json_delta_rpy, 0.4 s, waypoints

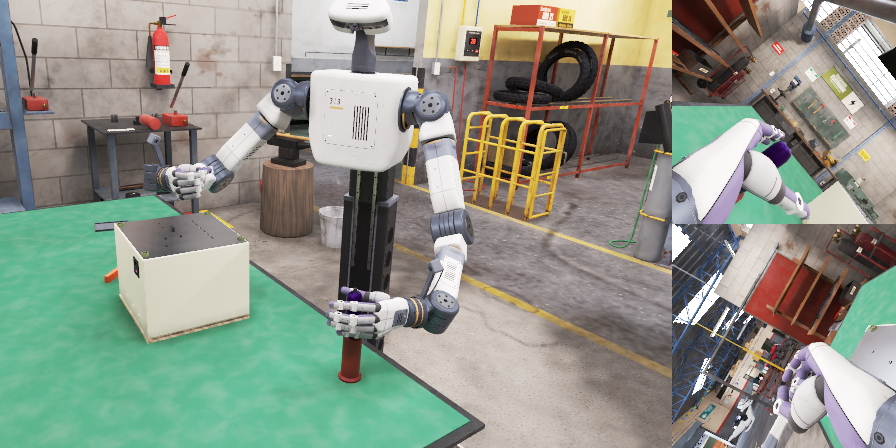R 542 -179 345, -26 94 21, 96 27 1, 0, tips 17 36 106, 18 58 107, 6 43 74, -10 40 66, -22 39 59. L 675 219 169, 18 -98 9, -97 -19 -14, 96, tips 15 12 123, 21 -102 126, 4 -106 125, -12 -107 122, -28 -105 102. Base. Camera 1569 568 655, -88 -36 -32, -40 92 5

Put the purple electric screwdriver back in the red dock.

{"right": {"position": {"x": -0.1, "y": 0.2, "z": 0.0}, "thumb": {"thumb_x": 0.0, "thumb_y": 0.7, "thumb_z": 0.0}, "index": {"index_x": 0.0, "index_y": -0.4, "index_z": -0.1}, "middle": {"middle_x": -0.1, "middle_y": 0.0, "middle_z": 0.2}, "ring": {"ring_x": 0.0, "ring_y": -0.4, "ring_z": -0.6}, "little": {"little_x": 0.2, "little_y": 0.0, "little_z": 0.0}}, "left": {"position": {"x": -11.4, "y": 59.6, "z": 35.4}, "rotation": {"roll": -0.1, "pitch": 0.0, "yaw": 0.0}, "thumb": {"thumb_x": -0.1, "thumb_y": 0.1, "thumb_z": 0.0}, "index": {"index_x": 0.1, "index_y": -3.6, "index_z": -1.0}, "middle": {"middle_x": 0.4, "middle_y": -0.2, "middle_z": -0.4}, "ring": {"ring_x": 0.1, "ring_y": -0.2, "ring_z": -0.1}, "little": {"little_x": 0.3, "little_y": 0.0, "little_z": 0.3}}, "base": {"forward": 0.0, "left": -0.1, "turn_left": 0.0}}
